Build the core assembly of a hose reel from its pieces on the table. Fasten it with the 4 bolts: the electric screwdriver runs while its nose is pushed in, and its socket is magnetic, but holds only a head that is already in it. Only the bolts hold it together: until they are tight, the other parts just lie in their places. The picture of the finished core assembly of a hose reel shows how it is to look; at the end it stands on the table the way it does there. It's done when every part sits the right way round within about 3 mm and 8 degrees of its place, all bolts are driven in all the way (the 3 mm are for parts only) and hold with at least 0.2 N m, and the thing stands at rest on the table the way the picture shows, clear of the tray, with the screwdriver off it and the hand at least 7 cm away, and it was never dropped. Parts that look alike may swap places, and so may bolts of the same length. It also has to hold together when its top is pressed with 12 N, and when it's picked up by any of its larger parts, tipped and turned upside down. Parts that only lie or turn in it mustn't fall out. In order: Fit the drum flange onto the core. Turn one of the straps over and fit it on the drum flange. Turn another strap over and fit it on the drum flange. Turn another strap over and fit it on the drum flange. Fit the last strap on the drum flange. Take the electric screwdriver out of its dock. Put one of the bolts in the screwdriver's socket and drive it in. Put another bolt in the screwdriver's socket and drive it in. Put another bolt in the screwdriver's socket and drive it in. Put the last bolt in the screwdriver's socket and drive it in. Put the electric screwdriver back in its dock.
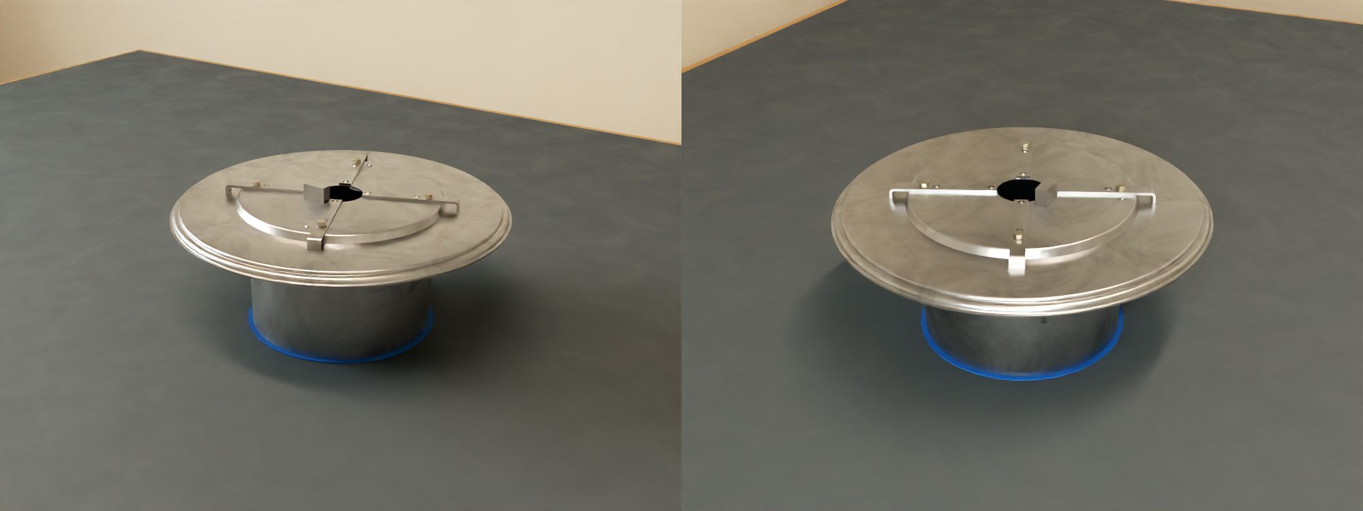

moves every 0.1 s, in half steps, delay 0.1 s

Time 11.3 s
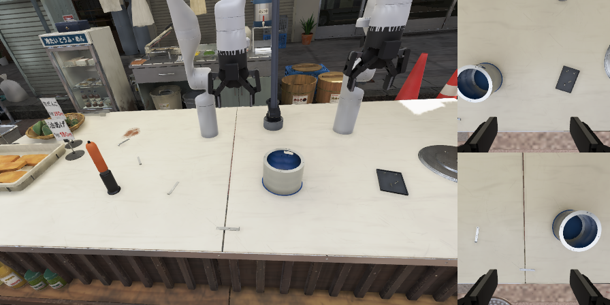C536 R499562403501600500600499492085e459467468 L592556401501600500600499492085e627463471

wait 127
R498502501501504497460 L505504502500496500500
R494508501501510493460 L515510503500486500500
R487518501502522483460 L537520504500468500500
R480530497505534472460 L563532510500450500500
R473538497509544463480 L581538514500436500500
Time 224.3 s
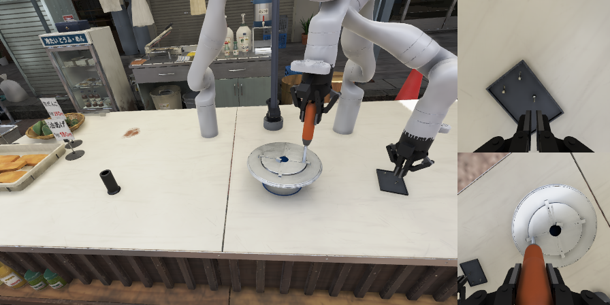C536 R553573395499600501422498562031e505480456 L631625389501600500551500414006e576501423

hold
hold
hold
hold
hold
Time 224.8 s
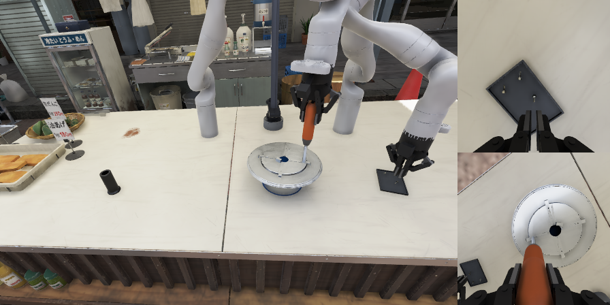C536 R553573395499600501422498562031e505480456 L631625389501600500550500414006e576501423

hold
hold
hold
hold
hold
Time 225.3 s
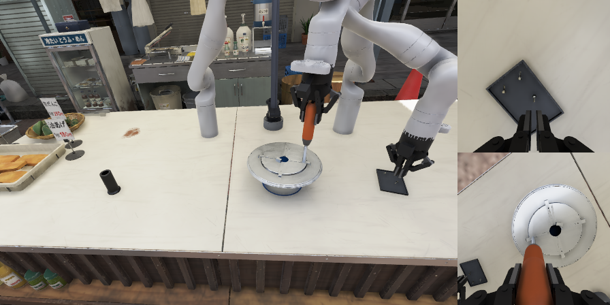C536 R553573395499600501422498562031e505480456 L631625389501600500550500414006e576501423

hold
hold
L500506500
L499512498500502500500
L500520500500504500500
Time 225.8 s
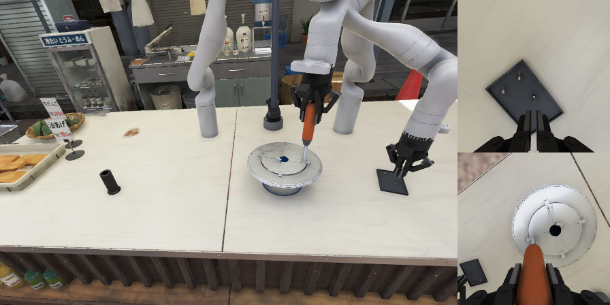C536 R553573395499600501422498562031e505480456 L631626389501600500550500414006e576501422

L500528500498506501500
L501530502
L501528502500504500500
L501522502
L500518500
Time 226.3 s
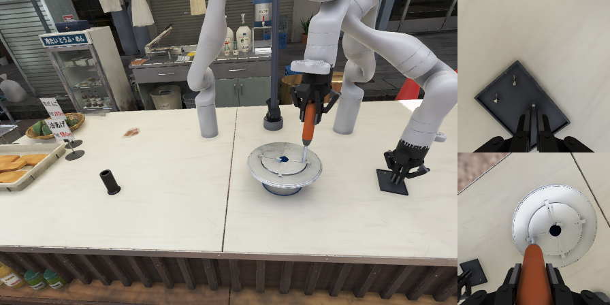C536 R553573395499600501422499562031e505480456 L631633389500600500547500412006e577504418

L499512498
L500510500
L498506501
hold
hold
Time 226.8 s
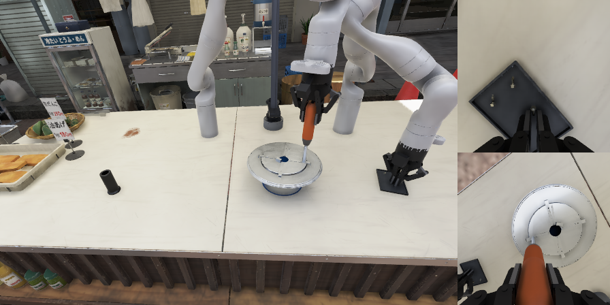C536 R553573395499600501422498562031e505480456 L631635388501600500547499412006e577505417

L498506501500500500494
hold
hold
hold
hold
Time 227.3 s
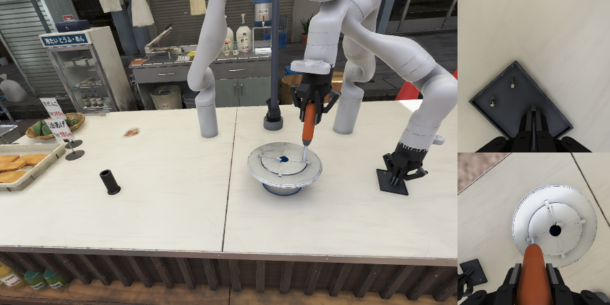C536 R553573395499600501422498562031e505480456 L631635388501600500547499412002e577505417

hold
hold
hold
hold
hold
